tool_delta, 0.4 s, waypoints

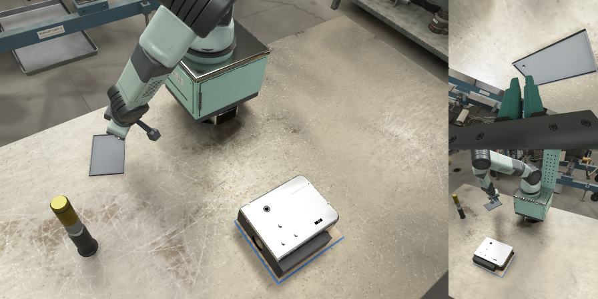R -236 744 615, -29 89 36, -31 27 -91, 10. Camera 829, 6 80 60, 100 -8 0

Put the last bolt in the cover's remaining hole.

R468480534487503547500
